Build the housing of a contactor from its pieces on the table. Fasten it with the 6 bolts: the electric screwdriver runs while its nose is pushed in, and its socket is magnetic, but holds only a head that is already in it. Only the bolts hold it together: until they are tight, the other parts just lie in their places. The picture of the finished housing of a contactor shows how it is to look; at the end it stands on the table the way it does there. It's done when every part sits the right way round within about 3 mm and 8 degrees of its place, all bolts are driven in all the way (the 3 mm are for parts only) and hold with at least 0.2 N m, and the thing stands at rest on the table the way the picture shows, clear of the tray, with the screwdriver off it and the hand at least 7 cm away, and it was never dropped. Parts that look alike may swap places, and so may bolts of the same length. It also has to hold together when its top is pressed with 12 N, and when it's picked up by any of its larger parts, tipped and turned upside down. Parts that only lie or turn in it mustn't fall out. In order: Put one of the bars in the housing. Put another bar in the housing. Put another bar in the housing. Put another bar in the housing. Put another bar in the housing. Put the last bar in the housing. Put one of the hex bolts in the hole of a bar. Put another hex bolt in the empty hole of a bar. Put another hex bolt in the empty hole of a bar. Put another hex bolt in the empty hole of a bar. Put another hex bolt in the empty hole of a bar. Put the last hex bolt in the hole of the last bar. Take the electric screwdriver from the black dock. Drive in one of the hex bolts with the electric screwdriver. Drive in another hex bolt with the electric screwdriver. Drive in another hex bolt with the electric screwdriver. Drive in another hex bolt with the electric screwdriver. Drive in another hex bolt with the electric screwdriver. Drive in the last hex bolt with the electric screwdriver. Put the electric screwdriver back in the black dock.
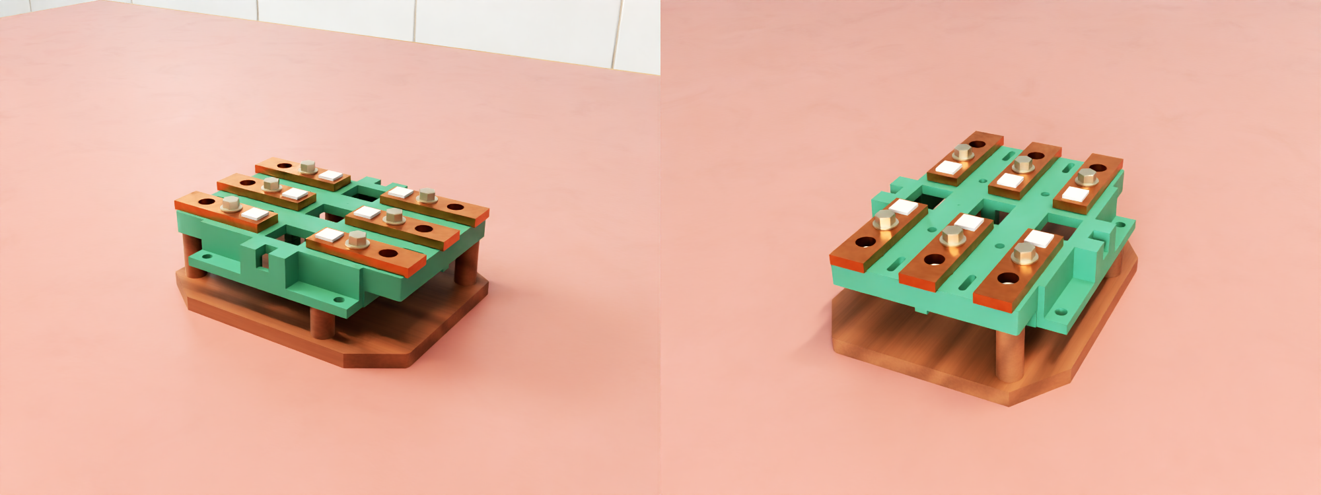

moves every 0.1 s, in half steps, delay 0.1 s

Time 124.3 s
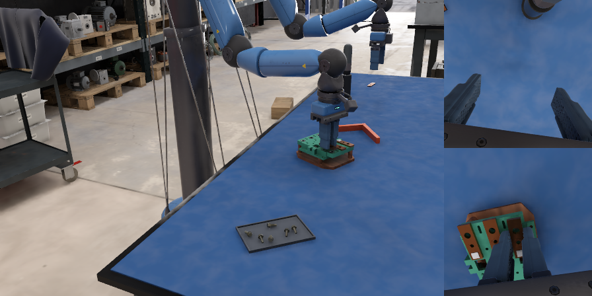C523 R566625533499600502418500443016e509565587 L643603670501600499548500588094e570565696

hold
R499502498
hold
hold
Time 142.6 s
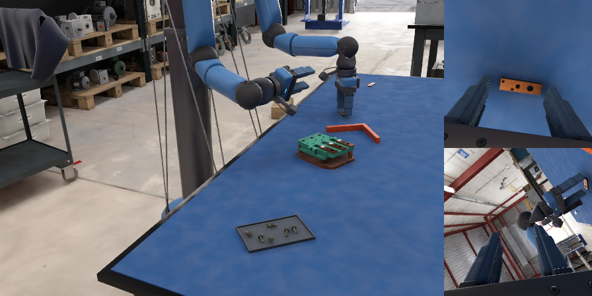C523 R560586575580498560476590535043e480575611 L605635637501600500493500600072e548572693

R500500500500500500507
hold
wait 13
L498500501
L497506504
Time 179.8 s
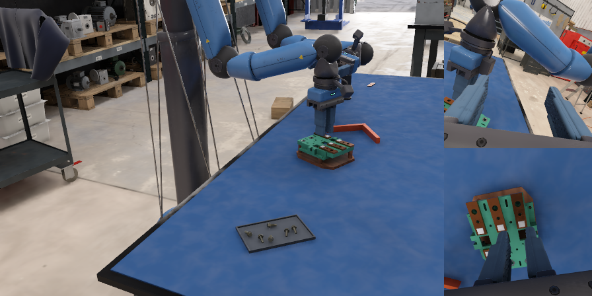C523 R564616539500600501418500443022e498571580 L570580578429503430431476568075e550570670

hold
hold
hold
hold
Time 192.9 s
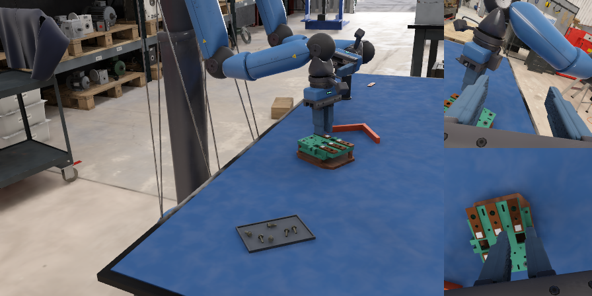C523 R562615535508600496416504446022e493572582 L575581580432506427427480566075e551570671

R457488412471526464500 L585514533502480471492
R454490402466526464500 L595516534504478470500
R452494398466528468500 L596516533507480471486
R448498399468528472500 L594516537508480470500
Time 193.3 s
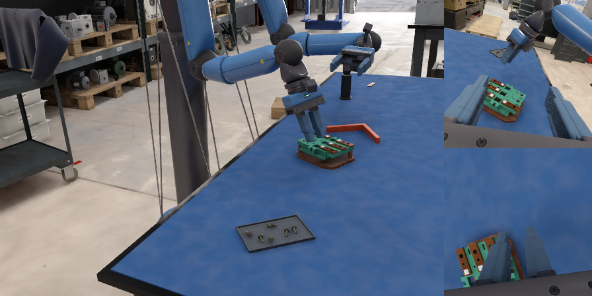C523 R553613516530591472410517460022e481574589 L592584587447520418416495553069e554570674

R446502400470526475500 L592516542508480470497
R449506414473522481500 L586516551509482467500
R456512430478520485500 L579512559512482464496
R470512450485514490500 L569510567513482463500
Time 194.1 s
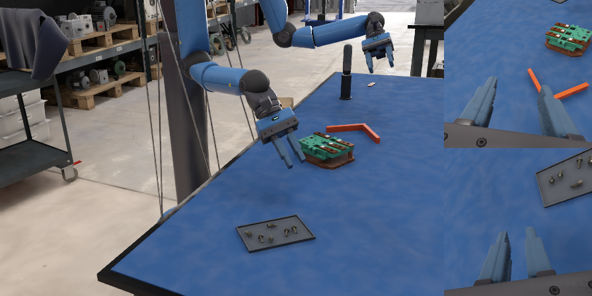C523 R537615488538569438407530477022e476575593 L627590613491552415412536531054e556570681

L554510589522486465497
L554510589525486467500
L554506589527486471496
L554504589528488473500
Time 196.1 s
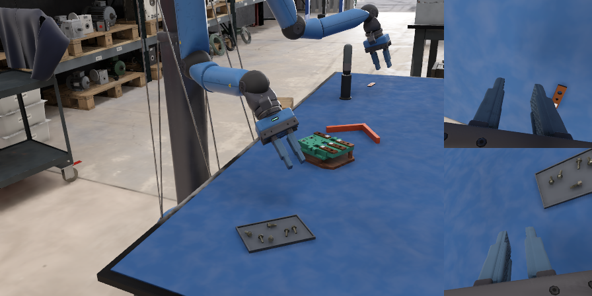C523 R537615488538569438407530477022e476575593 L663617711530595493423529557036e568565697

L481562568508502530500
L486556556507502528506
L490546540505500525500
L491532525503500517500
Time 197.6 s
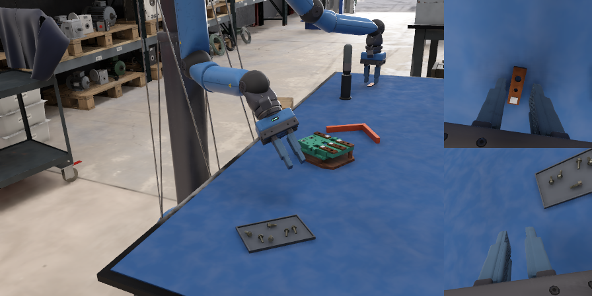C523 R537615488538569438407530477022e476575593 L658635730500600500419500559032e585552706

hold
L500500500
L502502499
L503504498
L503508498
L502510499
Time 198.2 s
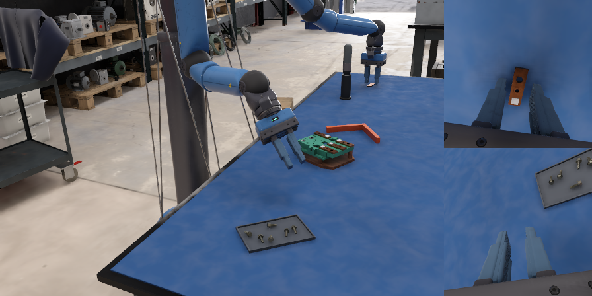C523 R537615488538569438407530477022e476575593 L658636729500600500419500559032e586551706

L500508500500500500467
L500506500
hold
hold
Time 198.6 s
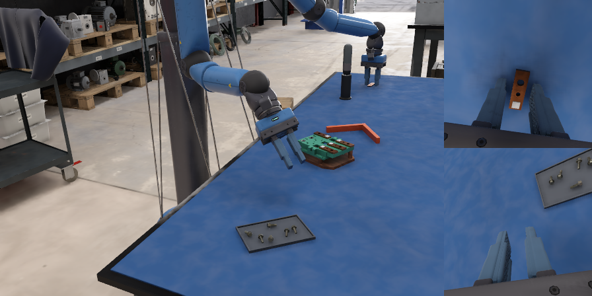C523 R537615488538569438407530477022e476575593 L658638729500600500419500559018e588550707

hold
hold
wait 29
L500496500
L501490497501500497500
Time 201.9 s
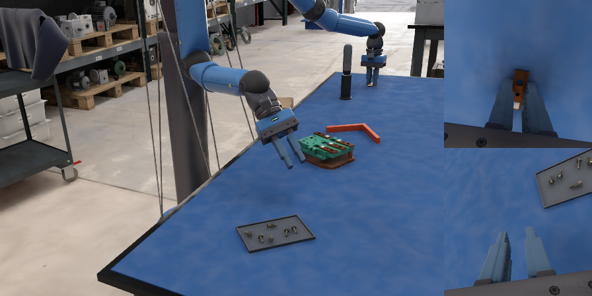C523 R537615488538569438407530477022e476575593 L658638729500600500419500559016e587550707

L508482489501502493500
L514474476502506487500
L521462460505510481500
L528454443504512475500
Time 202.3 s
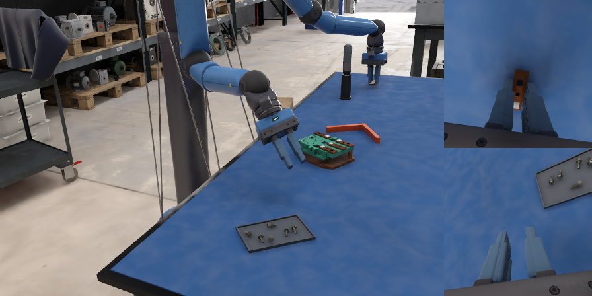C523 R537615488538569438407530477022e476575593 L660634727506600501421504561016e583554704

L534448430503514473500
L539448423504518475500
L537448419502518478500
L531448416498518480500
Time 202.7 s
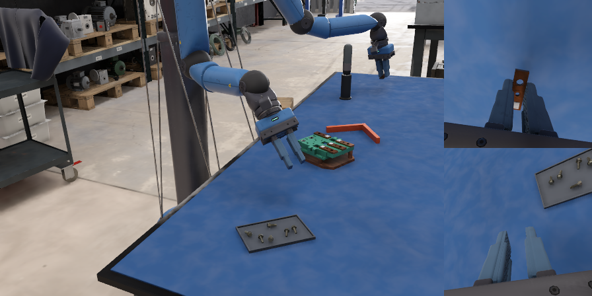C523 R537615488538569438407530477022e476575593 L668622710527596503432517571016e574562695

L517456415495518482500
R498498501 L500468415491518484500
L482482411490520487500
L471490406487522489500
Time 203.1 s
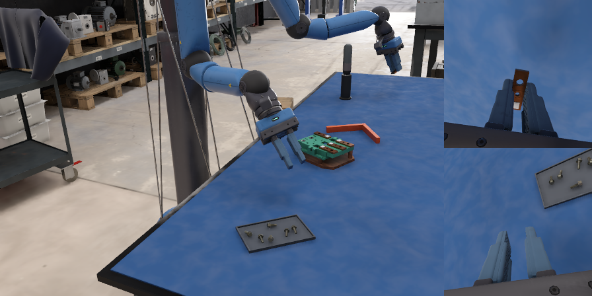C523 R537615488537569438407530477022e476575593 L671614693538592496443527578016e570565691

L462494407483522491500
L454494406482522492500
R500500500 L452498406483522494500
L451500404484524495500
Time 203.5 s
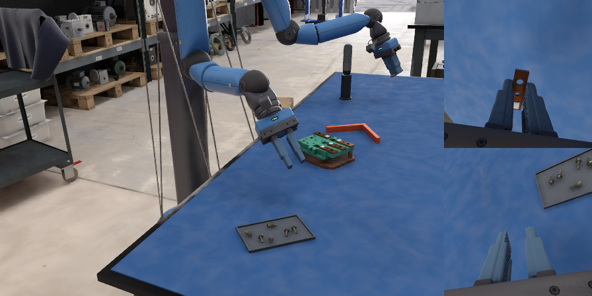C523 R537615488538569438407530477022e476575593 L663612672543588479459540582016e559569687

L451500404483524498500
L452498406481524499500
L449496409481524499500
L445498414482522501500
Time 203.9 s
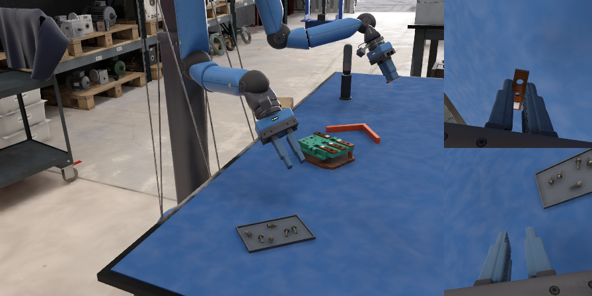C523 R537615488538569438407530477022e476575593 L652612651539583461475551582016e551572685

L439502424480522505500
L431506433476520506500
L419510445474516507500
L407516453474514510500
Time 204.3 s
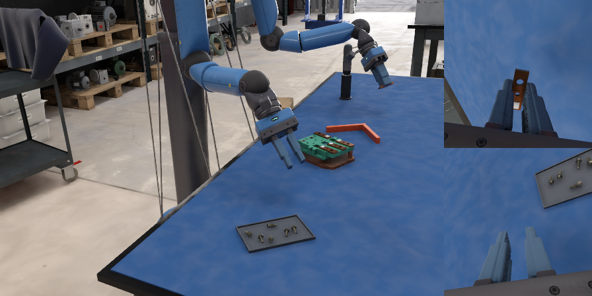C523 R537615488538569438407530477022e476575593 L636613632528575440487564575016e541574685

L405522462472512511500
L408524467471510514500
L414522470474510515500
L427514472479508512500
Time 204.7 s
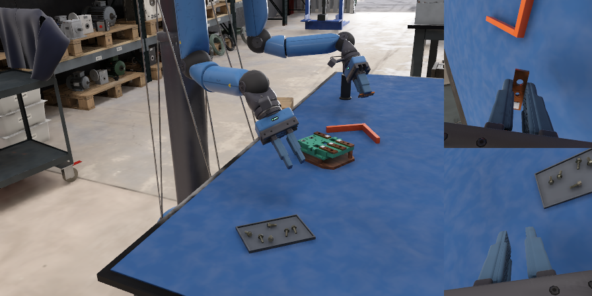C523 R537615488538569438407530477022e476575593 L618617624517565426487576563016e531575687

L445508480484506509500
L464504488490504506500
L481502495495502503500
hold
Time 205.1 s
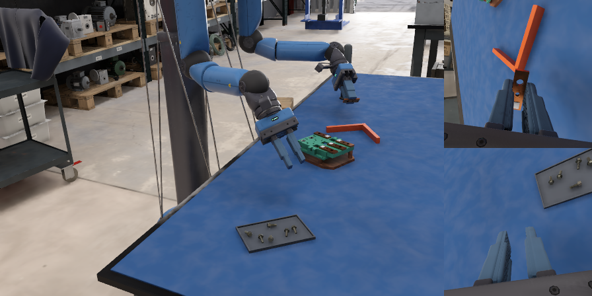C523 R537615488538569438407530477022e476575593 L605620619509556417485583554016e524575689

hold
hold
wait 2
L498500501
hold
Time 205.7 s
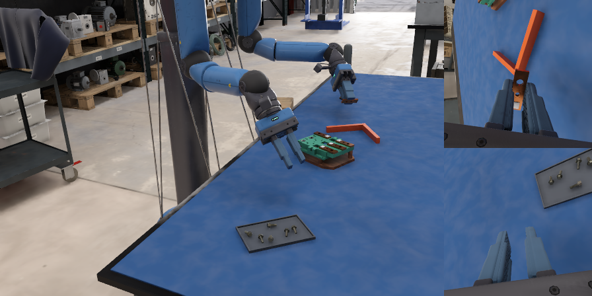C523 R537615488538569438407530477022e476575593 L604620619509555417484583554016e524575689

hold
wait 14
L498498497500502500500
L491496489503508498500
L482494476508516493500
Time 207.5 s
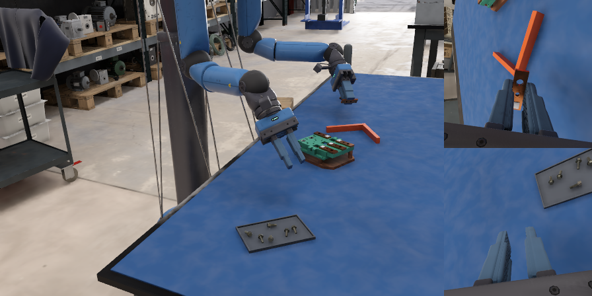C523 R537615488538569438407530477022e476575593 L603620618507556417486582555016e524575689

L469492460512522489500
L455490445516530484500
L445488430520538482500
L439490424521540481500
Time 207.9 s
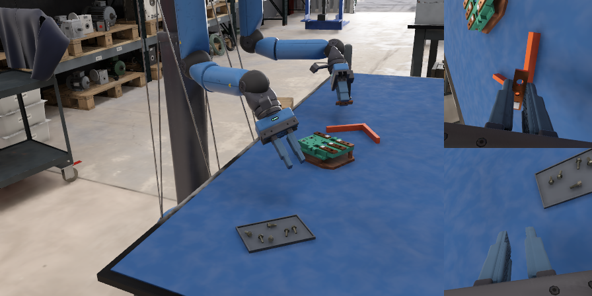C523 R537615488538569438407530477022e476575593 L596618608498564423505577564016e525575689

L438492422523540480500
L442494420523540480500
L444498417523538480500
L444502417523536480500
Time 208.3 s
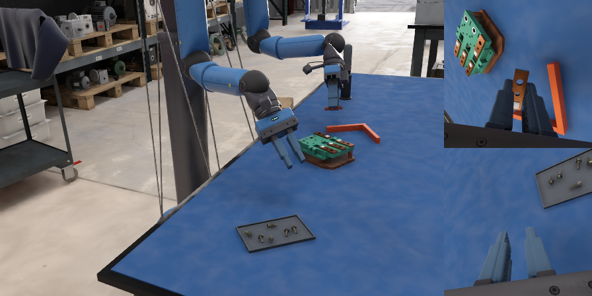C523 R537615488537569438407530477022e476575593 L581617588488580441540559570016e534574681

L445502418523534480500
L445504423523530480500
L445508423526528481500
L444510424529526482500
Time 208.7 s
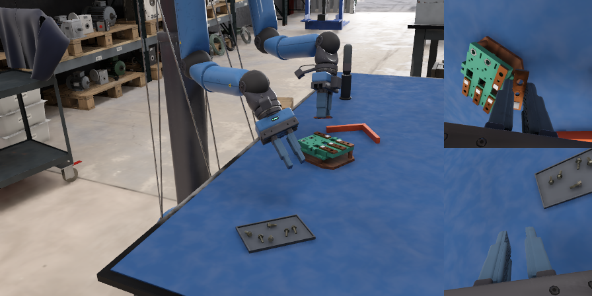C523 R537615488537569438407530477022e476575593 L570618572488590457562540568016e539572669

L445512426533524481500
L449516434536522482500
L459520443536518487500
L469520458532514491500
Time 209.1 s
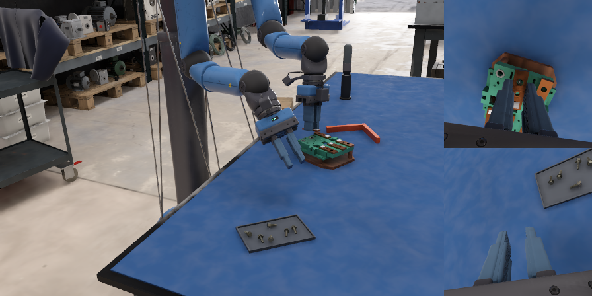C523 R537615488537569438407530477022e476575593 L559622557496599484577513562016e540563646

L482516476524510494500
L490512490514506497500
L495508496506502499500
hold
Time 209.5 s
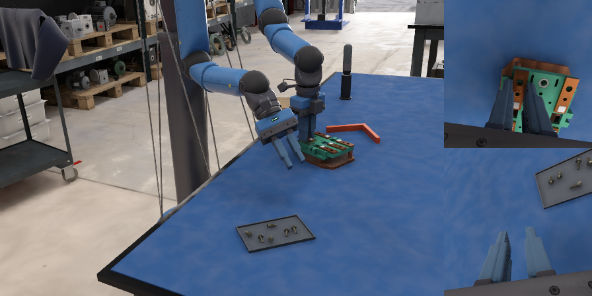C523 R537615488538569438407530477022e476575593 L555625551499600501582500558016e540550627

L501500502
hold
hold
hold
hold
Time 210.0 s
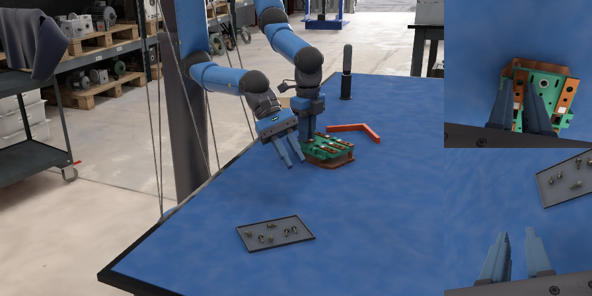C523 R537615488538569438407530477022e476575593 L555625551499600500581500558016e540551628

hold
hold
L500500500
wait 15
L500502500
L502504499
L502504499
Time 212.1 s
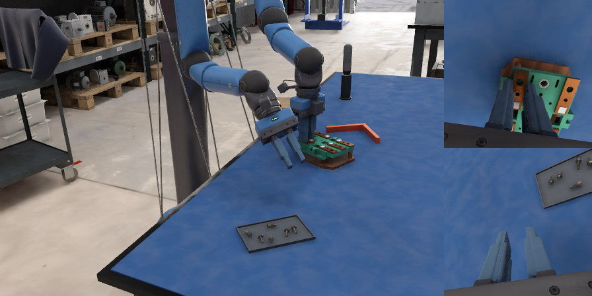C523 R537615488538569438407530477022e476575593 L555626551499600500581500558016e540550627

L500504500
L500506500
hold
hold
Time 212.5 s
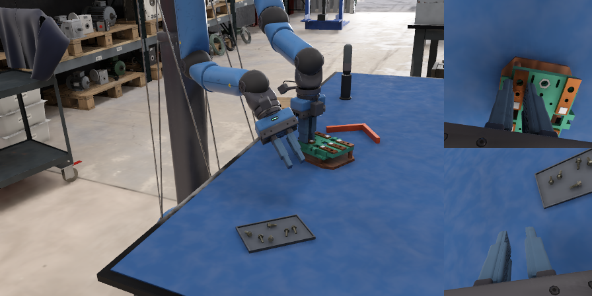C523 R537615488538569438407530477022e476575593 L555626551499600500581500558016e540550627

hold
L499506503
L497506504
L497508504
L498508501
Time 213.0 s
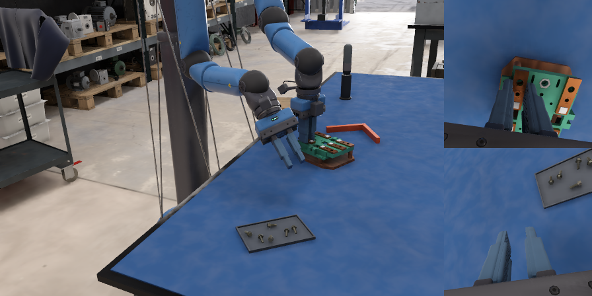C523 R537615488538569438407530477022e476575593 L555626551499600500581501558016e540550627

hold
hold
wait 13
L499508503
hold
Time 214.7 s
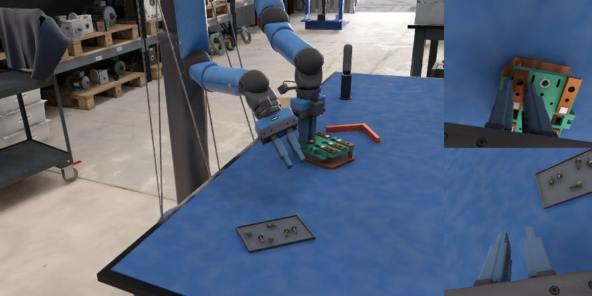C523 R537615488538569438407530477022e476575593 L555626551500600500581500558016e540550627

hold
hold
hold
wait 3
L501498502
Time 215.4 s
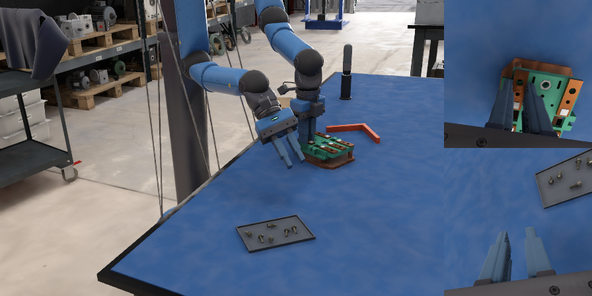C523 R537615488538569438407530477022e476575593 L555627551499600500581500558016e540550627

L499496503502500499500
hold
L498502501
hold
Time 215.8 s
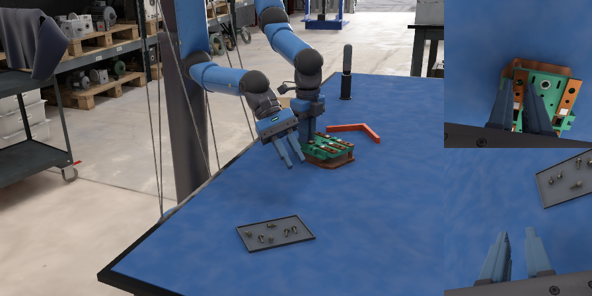C523 R537615488538569438407530477022e476575593 L555626551500600501581500558016e540550627

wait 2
L500502500
L502502499
L503502501
L503504501
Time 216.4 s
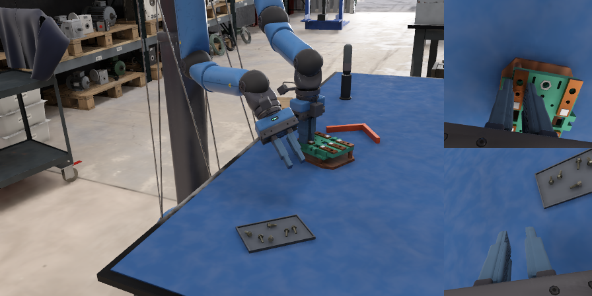C523 R537615488538569438407530477022e476575593 L555627551500600501581500558016e540550626

L500504500
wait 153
L500504500500500500515
L500504500500500500506
hold
hold
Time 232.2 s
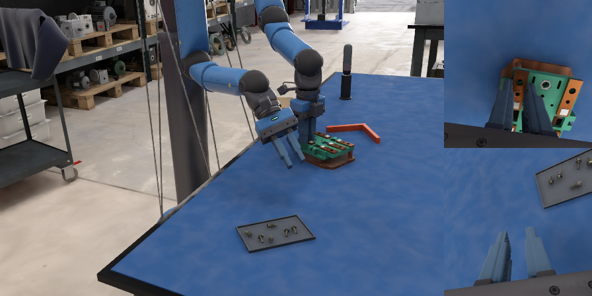C523 R537615488538569438407530477022e476575593 L555627551500600501581500558016e540550626

hold
hold
hold
hold
hold
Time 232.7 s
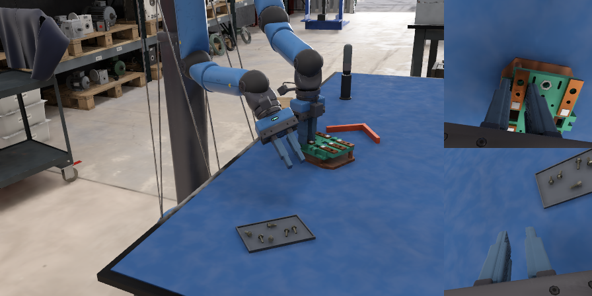C523 R537615488538569438407530477022e476575593 L555627551500600500581500558022e540550626

L500498500
L501494502
L505488504
L514484513496498497500
L525482525492496498500
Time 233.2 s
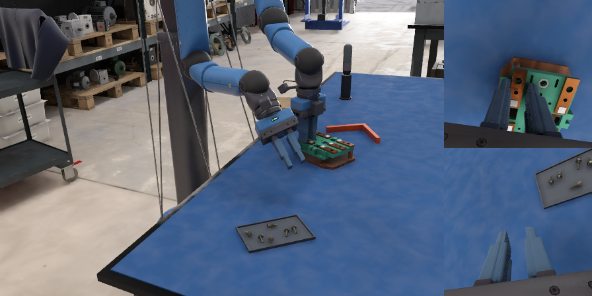C523 R537615488538569438407530477022e476575593 L556625551500600500581500558022e540550627

L539486540489496497500
L551490554485496494500
L561496564484494493500
L569498567485492494500
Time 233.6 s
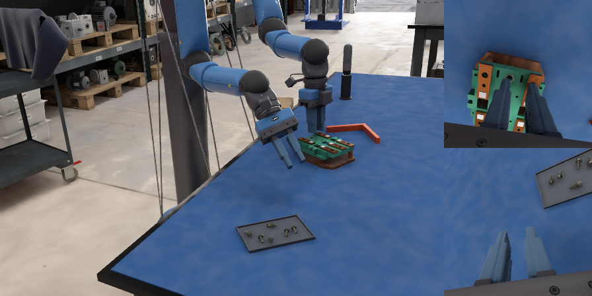C523 R537615488538569438407530477022e476575593 L565622561504599490579503561022e541560641

L572498567487492493500
L573496569489492492500
L571496570493490495500
L569496574495490496500
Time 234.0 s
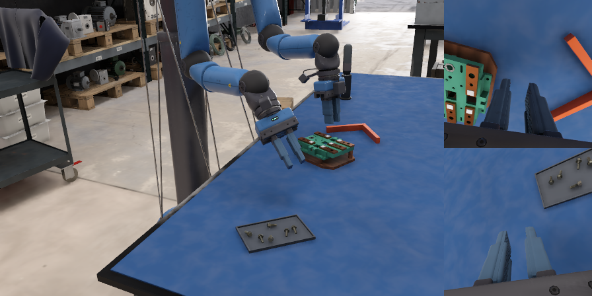C523 R537615488538569438407530477022e476575593 L581622577509598481575506565022e542568658

L569498574499488494504
L568500572500488496500
L569500574500488496500
L570498576500488496500
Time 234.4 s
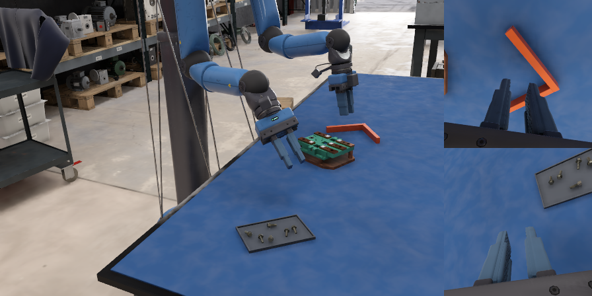C523 R537615488538569438407530477022e476575593 L599621595514597481569504572026e542572669

L573498576503486496500
L573502574503486496500
L574502575503486496500
L571500577503486498500
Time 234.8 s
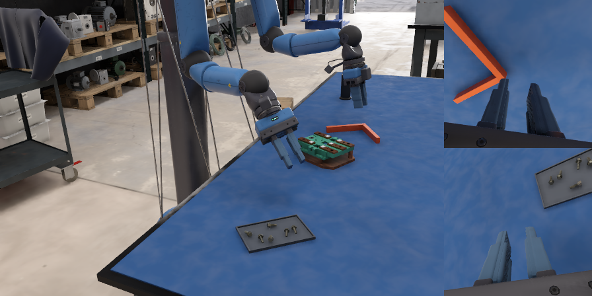C523 R537615488538569438407530477022e476575593 L615622612518597483561502579026e544572674

L568498576503486498503
L568498572503488498500
L567498570504488500500
L566498573504488500500
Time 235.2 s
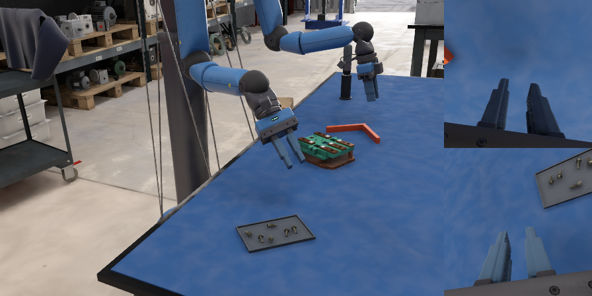C523 R537615488538569438407530477022e476575593 L628621627520597487554501584026e548572675

L565498576504488500503
L565500576505488502495
L564500574506492503496
L558500575506500503500
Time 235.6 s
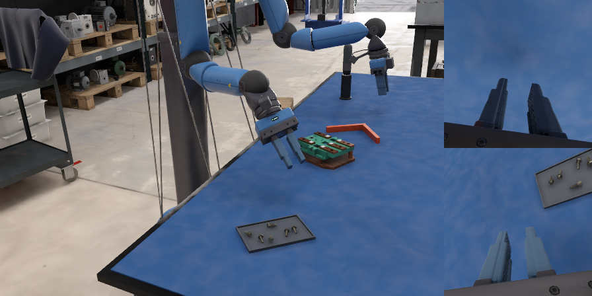C523 R537615488538569438407530477022e476575593 L643621644519598492547498588025e556570677

L551498575508512502500
L547498572511528503500
L541498569511544503504
L532498565513558502500
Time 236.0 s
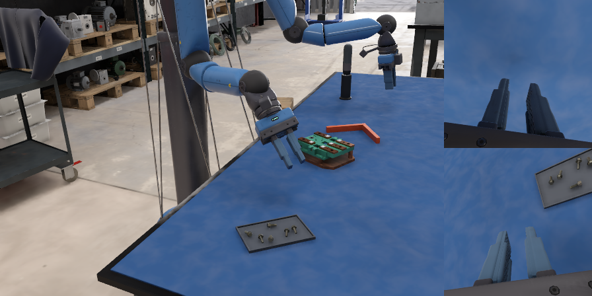C523 R537615488538569438407530477022e476575593 L654621660516599495560494580028e566566679

L526498563514568504500
L522500563513572507500
L520500564511574508500
L520500564509572509500
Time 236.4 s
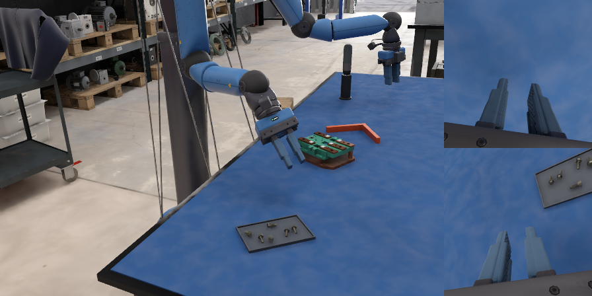C523 R537615488538569438407530477022e476575593 L660621674509600498592492539028e574562683

L510500568507564508503
L494504572506554506500
L479510576505540504500
L465514581503526501500
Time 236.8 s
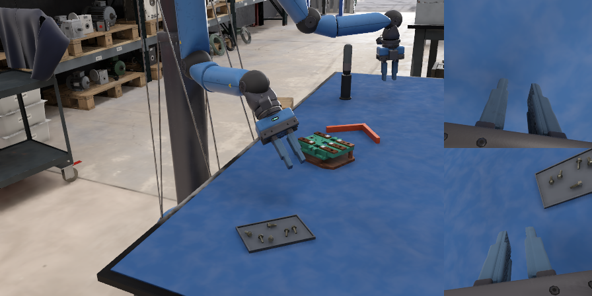C523 R537615488538569438407530477022e476575593 L661622690503600500600497494028e579559688

L458514585502516499500
L452516586501510497500
L451516585501506497500
L452518582502504499500
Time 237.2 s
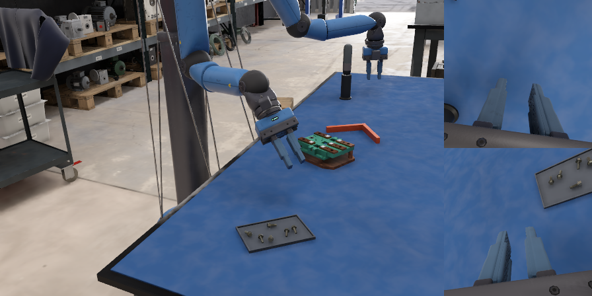C523 R537615488538569438407530477022e476575593 L650626711504600500598496482031e569565696

L452516582503504501500
L452516582501504502500
L452518577500504504500
L453522572500502504500
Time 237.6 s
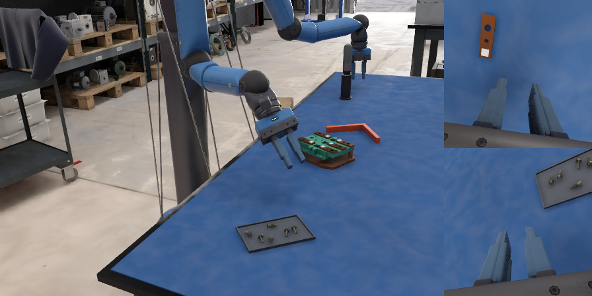C523 R537615488538569438407530477022e476575593 L641629727503600500598497479031e563567700

L461522561500502504500
L472518548500502504500
L483512535
L491510517
